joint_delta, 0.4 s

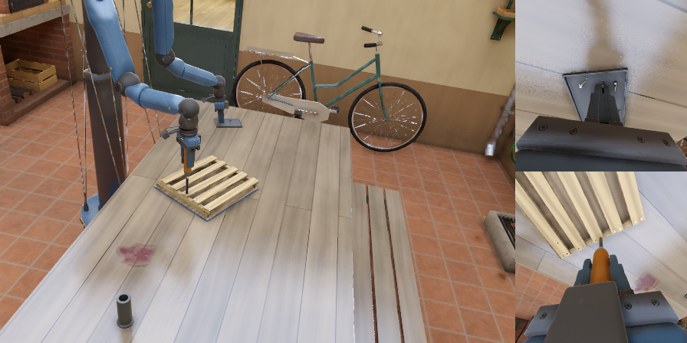R joints 10 19 79 0 -98 -72, 547 -303 205, 1 0 -100, 88 -48 1, 30. L joints 47 -6 75 4 -62 -28, 302 436 17, 14 5 -99, -36 93 0, 2. Torso joints 845. Base. Camera 1273 -1474 1065, -30 79 -54, 90 42 12

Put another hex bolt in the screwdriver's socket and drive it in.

R500501503502495500471 L501500498501503498499 B500500500
